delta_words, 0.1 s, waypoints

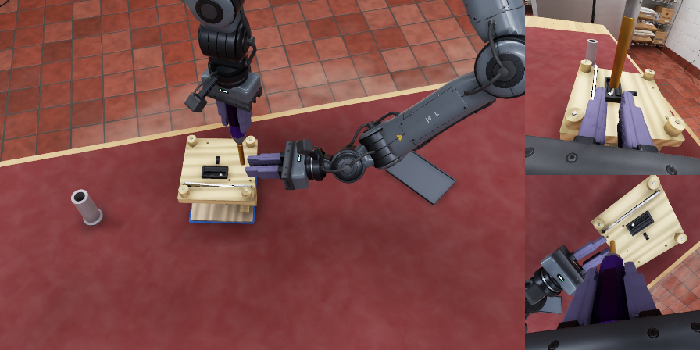R -77 746 611, 1 100 0, -89 1 46, 29. L -54 904 611, -97 21 13, 13 0 99, 18. Base. Camera 1078, -3 84 55, 100 4 0

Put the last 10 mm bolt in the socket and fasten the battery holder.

R left 47 down 12 away 6 ccw 1 close 10 L right 38 up 23 near 21 tipaway 6 ccw 3 tipright 14 B500500500
